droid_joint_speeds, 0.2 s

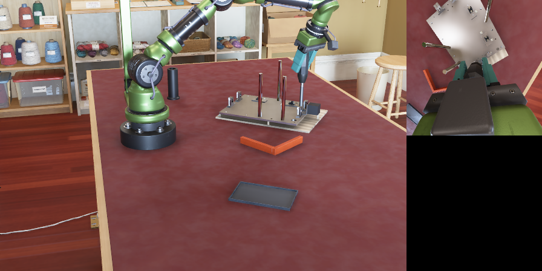R joints -11 46 -30 58 -103 -118 87, 502 43 185, -18 33 -92, 88 47 -1, 37. Camera -162 -1522 617, 20 91 -37, 98 -22 -1

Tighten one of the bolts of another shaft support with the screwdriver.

[0.00, 0.00, 0.00, 0.00, 0.00, 0.00, 0.00, 0.78]
